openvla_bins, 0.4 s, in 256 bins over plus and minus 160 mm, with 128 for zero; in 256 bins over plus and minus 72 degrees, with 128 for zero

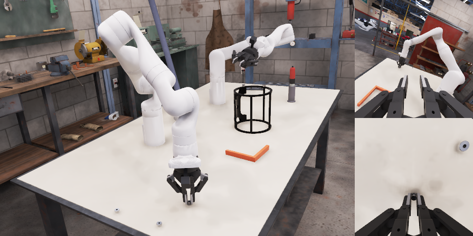R 36 245 958, 8 94 33, -99 5 9, 10. L 273 -251 1357, -55 39 -74, -81 -46 36, 25. Camera 588, -8 -94 -34

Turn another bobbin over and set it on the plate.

128 128 128 128 128 128 0 116 133 110 126 125 133 75
